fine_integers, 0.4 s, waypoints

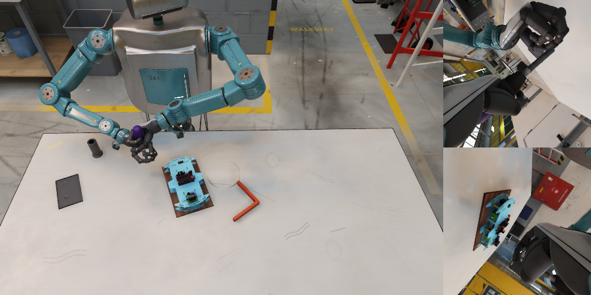R 467 -57 138, 90 34 -26, -36 93 -2, 0, tips 18 42 105, 19 53 107, 7 45 63. L 518 -82 277, 92 -36 -16, 38 91 15, 0, tips 36 -64 102, 19 -35 71, 5 -34 70. Base. Camera 1229 234 1148, -64 0 -77, 1 100 -1
46668,-5728,13840,-3553,18028,2394,0,1776,4177,10530,1926,5291,10735,651,4460,6272,51788,-8186,27680,4462,16764,-1649,0,3629,-6363,10246,1948,-3513,7144,489,-3437,7040,0,0,0

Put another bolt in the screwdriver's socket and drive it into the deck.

46668,-5728,14040,-3638,18014,2466,0,1855,4610,10238,1994,4898,10508,651,4464,6266,51806,-8174,27729,4481,16817,-1645,0,3467,-6612,10116,2235,-4636,5449,587,-4335,5740,0,0,0
